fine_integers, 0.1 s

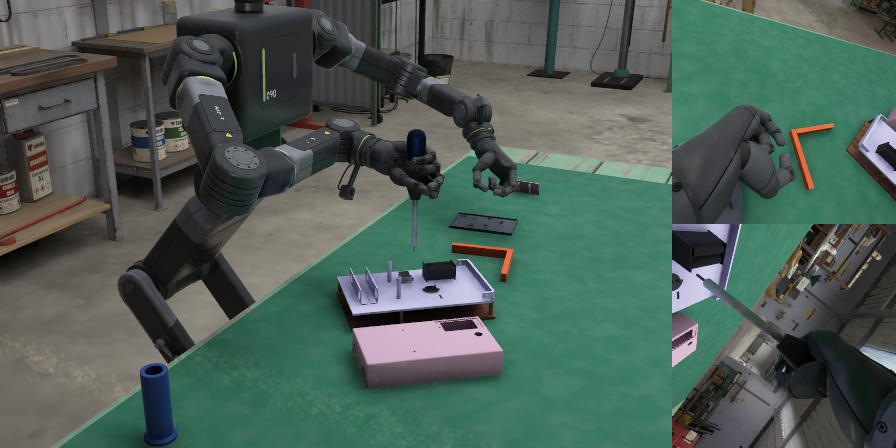R 493 -175 241, 71 -70 -12, 69 72 -12, 0, tips 16 48 122, 23 58 124, 5 52 124, -10 37 75, -23 36 73. L 487 193 116, -3 -76 -65, -95 -18 26, 2, tips 17 -35 107, 18 -60 108, 7 -44 74, -10 -40 66, -22 -39 60. Base. Camera 1030 -1446 719, -46 81 -37, 87 49 -1
49323,-17508,24145,5631,16465,-6651,0,1630,4760,12243,2268,5840,12397,539,5186,12404,-1008,3680,7495,-2262,3588,7281,48652,19315,11599,18952,-13960,6083,225,1740,-3476,10677,1810,-6025,10795,670,-4375,7387,-987,-4001,6591,-2165,-3906,5972,0,0,0

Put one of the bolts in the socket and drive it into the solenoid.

49292,-17765,21356,5561,16517,-6833,31,1585,5168,12093,2257,5672,12399,534,4871,12252,-1027,4061,6598,-2136,3890,5995,47977,24265,10467,22553,-12740,5849,227,1732,-3471,10677,1828,-6020,10837,667,-4383,7405,-989,-3993,6588,-2156,-3907,5981,-2,-12,0
